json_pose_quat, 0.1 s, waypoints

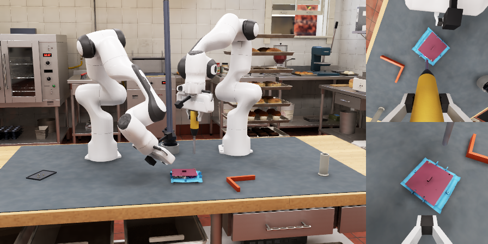R 465 -80 94, -34 60 -72, 87 50 1, 0. L 428 56 277, 0 -1 -100, -83 -56 0, 37. Camera 2123 -259 612, -97 15 -20, 15 99 0
{"right": {"position": [0.465, -0.080, 0.094], "rotation": [0.321, -0.465, -0.803, -0.190], "gripper": 0.000}, "left": {"position": [0.428, 0.056, 0.277], "rotation": [0.004, 0.883, -0.470, 0.003], "gripper": 0.037}}

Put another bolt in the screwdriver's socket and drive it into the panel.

{"right": {"position": [0.470, -0.132, 0.101], "rotation": [0.328, -0.467, -0.799, -0.189]}, "left": {"position": [0.467, 0.047, 0.306], "rotation": [0.004, 0.912, -0.411, 0.004], "gripper": 0.027}}
